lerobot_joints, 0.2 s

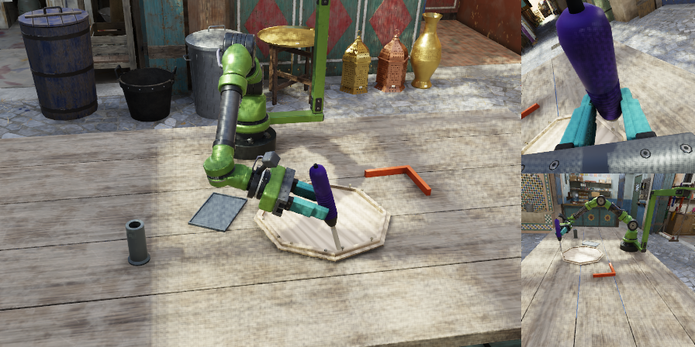R joints 12 52 -3 75 -71 -94 -85, 575 72 914, 30 91 -29, 91 -36 -21, 33. Camera 1481 -205 1527, -86 14 -50, 16 99 1
{"j1.pos": 11.7, "j2.pos": 52.3, "j3.pos": -3.5, "j4.pos": 75.4, "j5.pos": -70.7, "j6.pos": -94.1, "j7.pos": -85.5, "grip.pos": 36}

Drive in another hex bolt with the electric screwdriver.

{"j1.pos": 9.8, "j2.pos": 48.6, "j3.pos": -5.1, "j4.pos": 81.9, "j5.pos": -69.3, "j6.pos": -89.1, "j7.pos": -88.4, "grip.pos": 1}
